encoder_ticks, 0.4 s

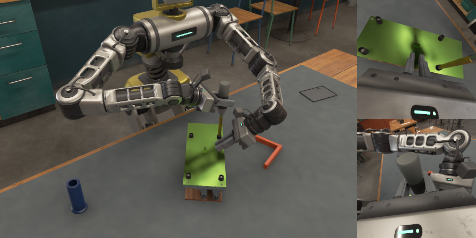R joints 60 62 -68 126 -75 28 -31, 397 -44 225, 24 91 -34, 97 -26 1, 33. L joints 69 0 -72 50 -70 84 -87, 443 -109 94, -47 -58 -67, -77 64 -1, 12. Torso joints 358. Base. Camera 998 -710 785, -64 50 -59, 61 79 1
2732,2749,1277,3482,1193,2367,1696,33,2828,2053,1227,2611,1257,3008,1057,12,358,0,0,2048

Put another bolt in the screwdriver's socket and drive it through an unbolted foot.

2734,2746,1280,3475,1198,2373,1694,23,2828,2052,1227,2611,1257,3009,1057,12,358,0,0,2048
